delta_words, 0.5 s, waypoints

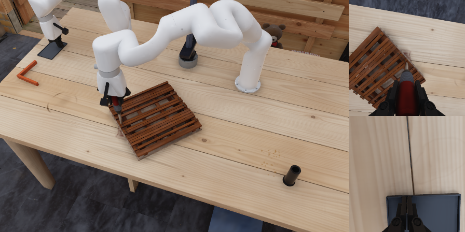R -645 1091 1387, 18 98 -10, -41 -1 -91, 2. L -239 918 816, -1 100 -1, -98 -1 18, 32. Camera 1122, -1 78 62, 100 1 0

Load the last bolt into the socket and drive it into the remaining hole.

R up 12 ccw 1 close 2 L right 1 down 8 tipaway 0 close 32
